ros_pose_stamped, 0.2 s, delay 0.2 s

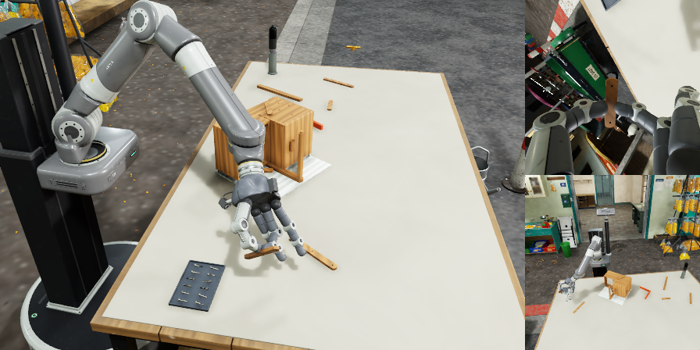R 696 -323 145, 32 -75 -59, 49 66 -57, 9, tips 0 -19 158, 30 113 167, 0 13 160, -30 110 168. Base. Camera 883 -1075 855, -20 81 -55, 97 24 0
pose: {position: {x: 0.6957, y: -0.3234, z: 0.1446}, orientation: {x: 0.168, y: 0.874, z: -0.377, w: 0.256}}
gripper: {position: 0.0093}
thumb: {thumb_x: 0.0000, thumb_y: -0.0192, thumb_z: 0.1578}
index: {index_x: 0.0303, index_y: 0.1131, index_z: 0.1667}
middle: {middle_x: 0.0000, middle_y: 0.0134, middle_z: 0.1601}
ring: {ring_x: -0.0303, ring_y: 0.1102, ring_z: 0.1679}
base: {forward: 0.0000, left: 0.0000, turn_left: 0.000}

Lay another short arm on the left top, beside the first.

pose: {position: {x: 0.6674, y: -0.2403, z: 0.1736}, orientation: {x: 0.114, y: 0.915, z: -0.312, w: 0.228}}
gripper: {position: 0.0000}
thumb: {thumb_x: 0.0000, thumb_y: -0.0172, thumb_z: 0.1568}
index: {index_x: 0.0303, index_y: 0.1170, index_z: 0.1638}
middle: {middle_x: 0.0000, middle_y: 0.0110, middle_z: 0.1586}
ring: {ring_x: -0.0303, ring_y: 0.1099, ring_z: 0.1681}
